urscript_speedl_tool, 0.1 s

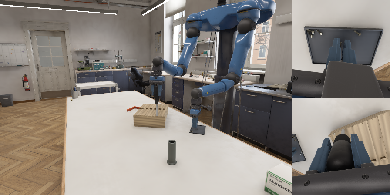R 65 251 1162, -7 98 -19, -92 1 40, 36. L 329 468 1119, 0 100 0, 51 -1 86, 8. Base. Camera 501, 0 23 97, 100 2 0

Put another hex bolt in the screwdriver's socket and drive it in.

speedl(in_tool([-0.072, -0.014, -0.016, -0.13, 0.48, -0.04]), a=5) # right
rq_move(179) # right
speedl(in_tool([0.003, -0.002, 0.031, 0.00, 0.00, 0.00]), a=5) # left
rq_move(231) # left
set_base([0.000, 0.000, 0.00])
